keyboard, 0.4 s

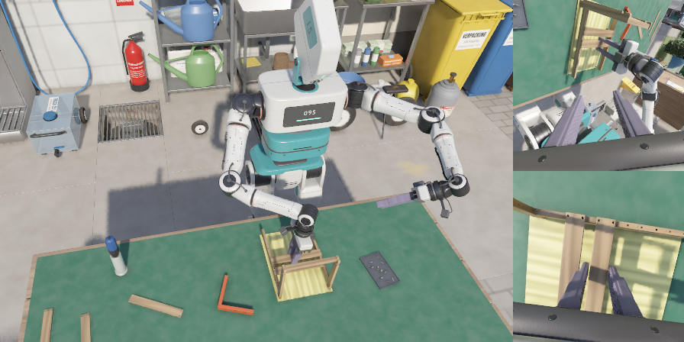R 200 1340 863, -11 99 -2, -22 0 98, 35. L 503 1089 933, -83 55 12, -52 -67 -53, 52. Base. Camera 1395, 3 71 71, 100 -4 0

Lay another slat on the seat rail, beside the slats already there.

R> a1 r28 s1 q1
